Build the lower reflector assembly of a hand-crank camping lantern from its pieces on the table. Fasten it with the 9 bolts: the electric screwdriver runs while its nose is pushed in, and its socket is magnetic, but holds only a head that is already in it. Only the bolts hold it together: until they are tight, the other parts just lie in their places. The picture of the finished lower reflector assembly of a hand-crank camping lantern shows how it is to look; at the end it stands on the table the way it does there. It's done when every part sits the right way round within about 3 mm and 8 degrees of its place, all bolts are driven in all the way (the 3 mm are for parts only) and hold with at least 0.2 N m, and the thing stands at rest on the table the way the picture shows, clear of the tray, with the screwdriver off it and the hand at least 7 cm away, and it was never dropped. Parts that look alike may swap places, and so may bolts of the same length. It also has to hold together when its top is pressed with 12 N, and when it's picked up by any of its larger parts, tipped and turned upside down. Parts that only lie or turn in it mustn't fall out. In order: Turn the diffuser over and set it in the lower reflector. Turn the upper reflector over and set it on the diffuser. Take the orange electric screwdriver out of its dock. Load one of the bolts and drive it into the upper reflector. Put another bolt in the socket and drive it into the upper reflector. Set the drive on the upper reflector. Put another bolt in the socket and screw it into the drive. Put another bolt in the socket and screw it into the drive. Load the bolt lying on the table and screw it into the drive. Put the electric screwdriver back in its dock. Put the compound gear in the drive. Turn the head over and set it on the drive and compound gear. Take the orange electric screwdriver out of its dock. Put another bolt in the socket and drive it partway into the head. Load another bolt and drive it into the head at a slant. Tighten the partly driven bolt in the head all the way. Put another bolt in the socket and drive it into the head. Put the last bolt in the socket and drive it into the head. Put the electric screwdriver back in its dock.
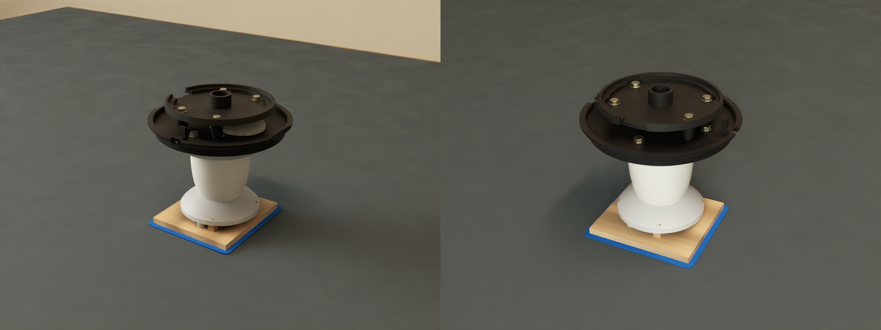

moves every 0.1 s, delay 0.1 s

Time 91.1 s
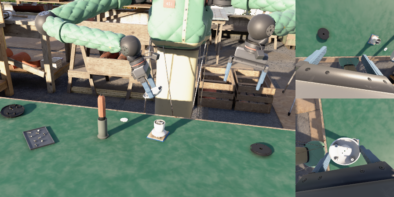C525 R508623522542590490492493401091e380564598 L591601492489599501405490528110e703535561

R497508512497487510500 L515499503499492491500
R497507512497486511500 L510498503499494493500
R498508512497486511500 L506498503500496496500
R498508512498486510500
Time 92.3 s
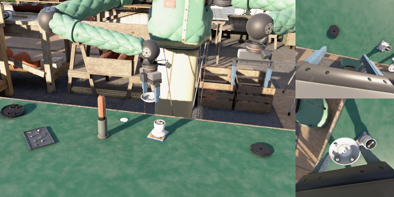C525 R506635536504600499555497417091e389558584 L597601492500600500402500518110e704534561

R499501505500496503500
hold
hold
hold
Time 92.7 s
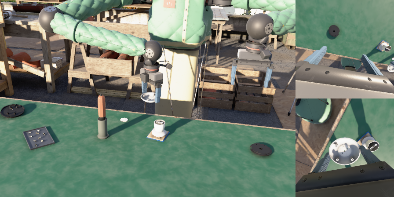C525 R506635537501600500558499419091e390557583 L597601492500600500402500518110e703534561

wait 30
R500499499
R501500495
R504502489
R507503481
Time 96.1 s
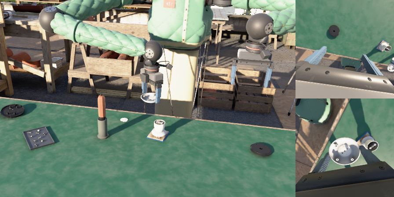C525 R507636534501600500558499418091e392558582 L597601492500600500402500518110e704534561

R509505475
R510506470e521502482
R511507468499499501500
R511506469
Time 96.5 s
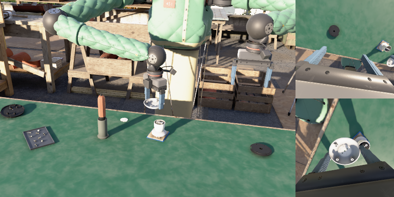C525 R511639522501600500558499419091e400558575 L597601492500600500402500518110e703535561

R510507471
R508507476
R506508482
R503508490
